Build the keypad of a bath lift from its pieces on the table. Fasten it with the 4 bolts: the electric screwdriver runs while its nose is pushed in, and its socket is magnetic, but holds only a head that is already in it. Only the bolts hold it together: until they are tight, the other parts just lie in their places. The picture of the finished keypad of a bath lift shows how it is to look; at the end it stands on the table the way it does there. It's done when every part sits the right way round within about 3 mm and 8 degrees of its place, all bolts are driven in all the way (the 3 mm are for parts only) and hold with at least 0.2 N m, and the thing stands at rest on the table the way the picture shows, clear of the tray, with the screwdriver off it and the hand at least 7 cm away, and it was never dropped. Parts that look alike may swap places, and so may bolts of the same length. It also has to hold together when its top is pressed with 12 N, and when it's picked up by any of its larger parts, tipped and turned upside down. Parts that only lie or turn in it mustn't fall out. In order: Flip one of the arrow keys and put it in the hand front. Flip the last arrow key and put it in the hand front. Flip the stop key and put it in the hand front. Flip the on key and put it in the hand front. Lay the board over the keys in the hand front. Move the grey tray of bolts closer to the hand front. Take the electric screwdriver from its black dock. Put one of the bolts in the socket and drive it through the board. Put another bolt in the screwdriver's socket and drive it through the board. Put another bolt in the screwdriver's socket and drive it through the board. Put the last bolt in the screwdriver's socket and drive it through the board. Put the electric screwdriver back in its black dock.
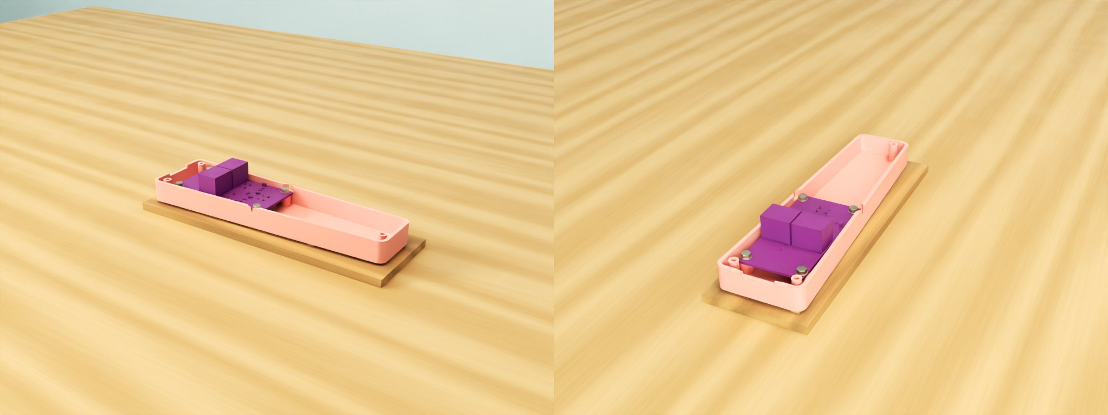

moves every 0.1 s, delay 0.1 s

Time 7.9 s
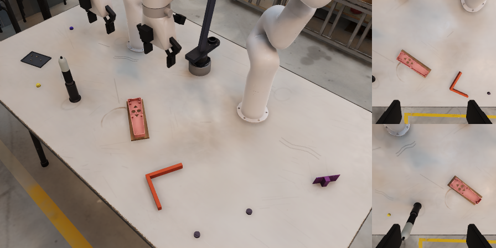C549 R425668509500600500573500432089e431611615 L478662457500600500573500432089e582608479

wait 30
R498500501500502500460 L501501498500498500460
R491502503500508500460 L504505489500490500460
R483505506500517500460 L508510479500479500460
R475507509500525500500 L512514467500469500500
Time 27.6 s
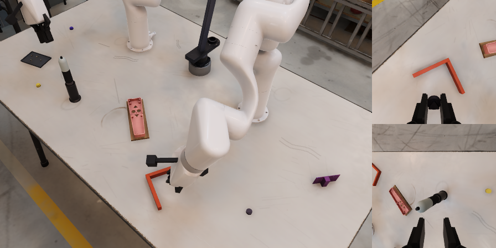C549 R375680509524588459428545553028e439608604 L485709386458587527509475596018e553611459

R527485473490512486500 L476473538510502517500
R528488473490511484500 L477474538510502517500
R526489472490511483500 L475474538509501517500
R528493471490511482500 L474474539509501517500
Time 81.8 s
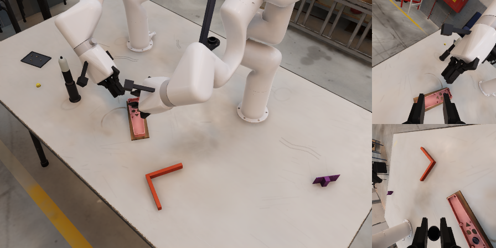C549 R441701460553576463423562516018e448610571 L462685432437567540510455589028e564607484

R511522510492463516500 L525521475488493471500
R507521509492463513500 L524521475488493472500
R510521510492461511500 L524523475487493472500
R507519510491462508500 L523522477487494475500
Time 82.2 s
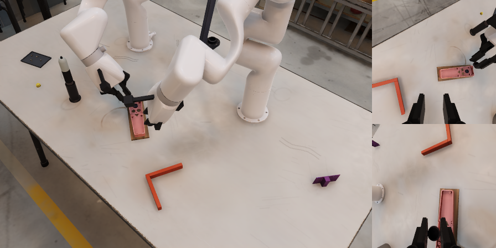C549 R445709463552583480416545470018e452613565 L471693423462589524488469594028e563607483

R506518510490460507500e508509483 L520519480488494477500
R506519511490460505500 L517518483489494480500
R507518512490460503500 L513515486490496484500
R505519513490461501500 L510511489492497488500
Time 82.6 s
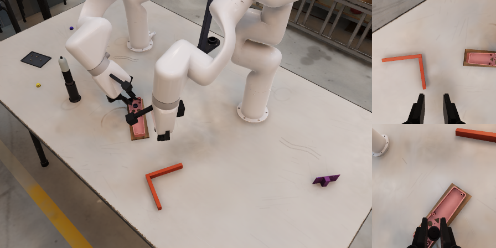C549 R448718469550587500450529418018e455617557 L480702414492600505473493596028e559607479

R506517512490461499500 L507507493495498492500
R507517513491461498500e504509487 L503504497497499495500
R505519511491465497500
R504525509494473496500
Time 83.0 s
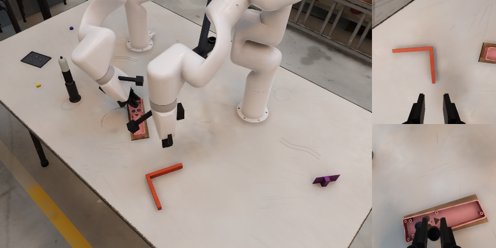C549 R451724473548586514496518402018e456619553 L482704411500600500470500595028e558607477

R501528507496482497500
R501524504498492499500
R500516501499498500500
R499508500
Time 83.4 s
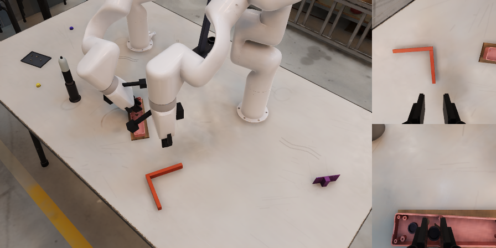C549 R452734476547586520519513403018e456624547 L482704412500600500470500596028e558607477

hold
hold
hold
hold
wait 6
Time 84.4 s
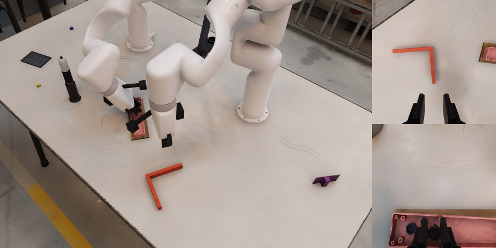C549 R451736476547586520519512402018e456624546 L482704412500600500470500596028e558607477

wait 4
R500501500
R500504500
R500508500
R501509500
R500508499e504504496
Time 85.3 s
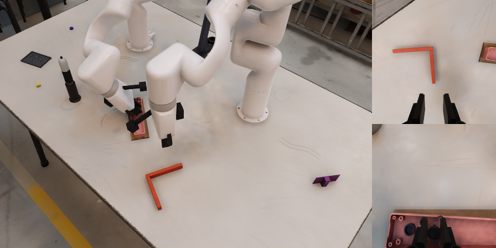C549 R451738476547586520519512403018e457625545 L482704412500600500470500596028e558607477

R500505499
R500504500
R500502500499500500500
R500502500
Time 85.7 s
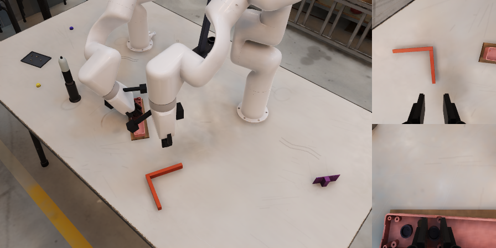C549 R451740475547586520519512402018e458627544 L482704412500600500470500596028e558607477

R501502499
hold
R501502498
R501502498
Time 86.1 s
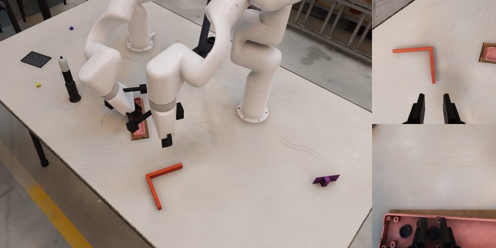C549 R452740475547586519519512402018e458627544 L482704412500600500470500596028e558607477

R501502498
R500501498
R500501499496500499500
R501501500493500498500
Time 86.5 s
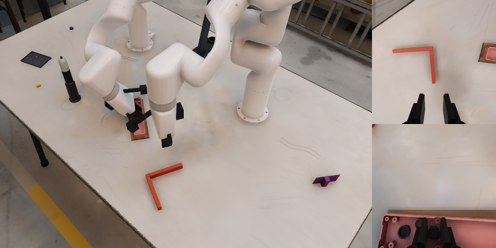C549 R452740474548586519519511402018e458627543 L482704412500600500470500596028e558607477

R500501502492500498500
R500501502493500499500
hold
R500501501498500500500
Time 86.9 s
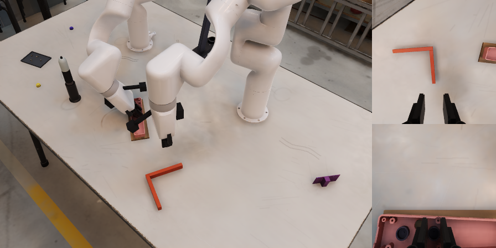C549 R452740475549586510519500402018e456624547 L482704412500600500470500596028e558607477

hold
hold
hold
hold
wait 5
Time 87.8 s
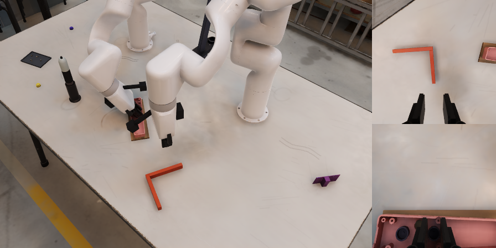C549 R452740475549586509519499402018e456623547 L482704412500600500470500596028e558607477

hold
hold
hold
hold
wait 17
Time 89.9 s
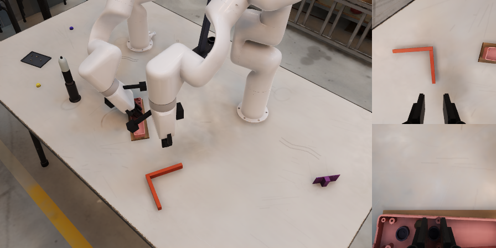C549 R452740475549586509519499402018e456623547 L482704412500600500470500596028e558607477

hold
hold
hold
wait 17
R500501501501500500514
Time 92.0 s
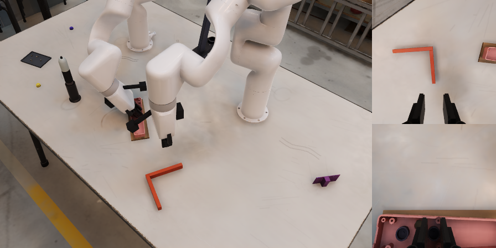C549 R452740475549586509519499402018e456623547 L482704412500600500470500596028e558607477

R500501501501500500505
R500500500500500500500
R500499499
hold
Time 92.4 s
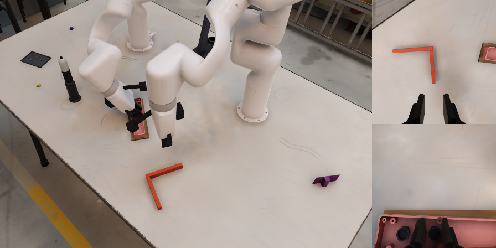C549 R452741475549586509519500402024e456624547 L482704412500600500470500596028e558607477

R500489500
R499475501501501500505
R495462504503507502500e496483523
R491456513507514503500
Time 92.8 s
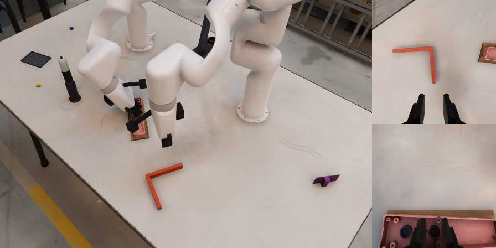C549 R452736475550586509518500402024e455621550 L482704412500600500470500596028e558607477

R486454517511520505500
R479455521514526506500
R480458523515528506500
R478457524515529506500
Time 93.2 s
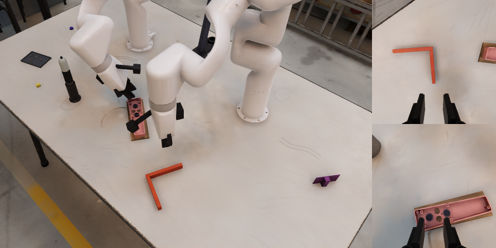C549 R446717482546588508490514401029e450612565 L482704412500600500470500596028e558607477

R477456525515529507500
R476458525514530507500
R476460524514531507500
R474460526515534507500
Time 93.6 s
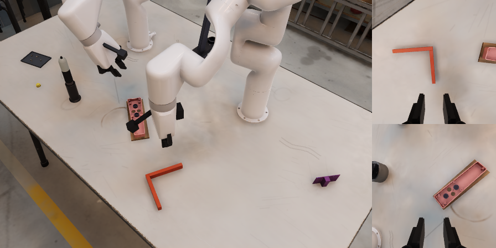C549 R437699492541591507448529420029e437607585 L482704412500600500470500596028e558607477

R472462525516537507500
R469468524515538507500e490504528
R469474522515538508500
R467476519514539508500
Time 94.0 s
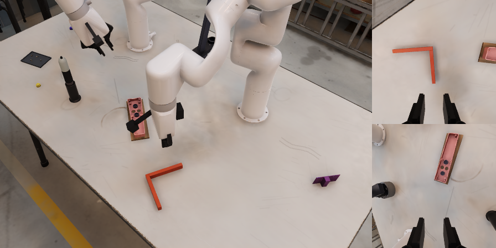C549 R425684503536593506414536464029e430609601 L482704412500600500470500596028e558607477

R469481518513539507500
R466484518513540507500
R467489515512540507500
R468493512511539507500e505499501
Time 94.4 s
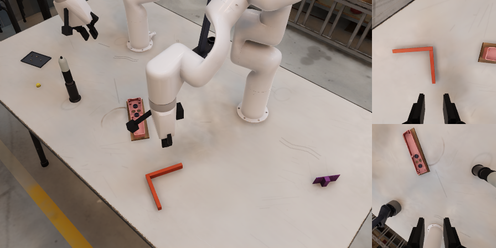C549 R411676511529596505407527524029e432609607 L482704412500600500470500596028e558607477

R465498511510541507500
R466502510510540506500
R465508507509540506500
R464512504508540507500
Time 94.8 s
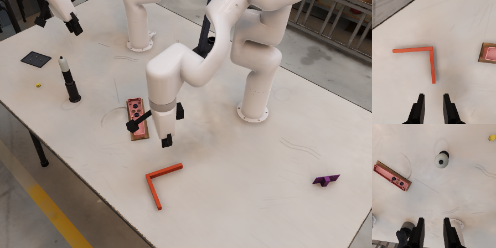C549 R397675516523597504435512575029e435609606 L482704412500600500470500596028e558607477

R463518503507541507500
R464520502506540507500
R462525501505541506500
R463529498504541506500
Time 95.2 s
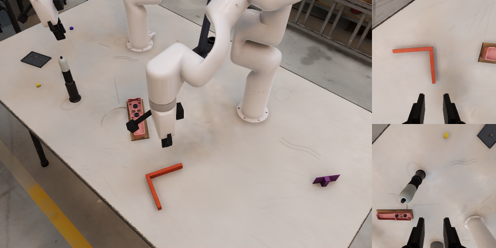C549 R382681517516599503489499599029e437607600 L482704412500600500470500596028e558607477

R462536497504541506500
R463538495503538506500
R465540494502536505500
R464540493501536505500
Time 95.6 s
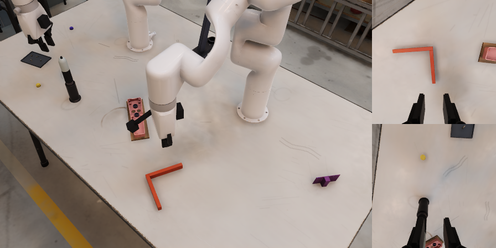C549 R364697516509600502552494585029e434608582 L482704412500600500470500596028e558607477

R466539491501534505500
R466539491500534505500e493514455
R470538492500531505500
R475533493499526505500
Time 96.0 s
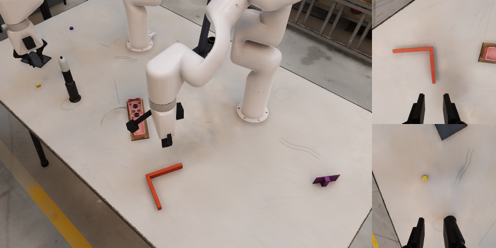C549 R352712513505600501584495555029e431612568 L482704412500600500470500596028e558607477

R483527495499518503500
R492522498499509502500
R497512498499503501500
hold
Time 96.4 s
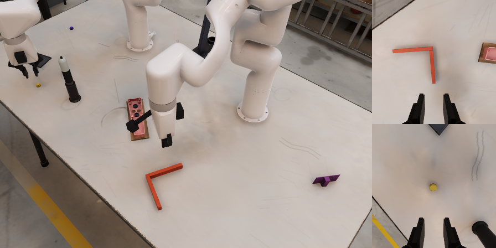C549 R344723512501600500596499530029e429617558 L482704412500600500470500596028e558607477

hold
hold
hold
hold
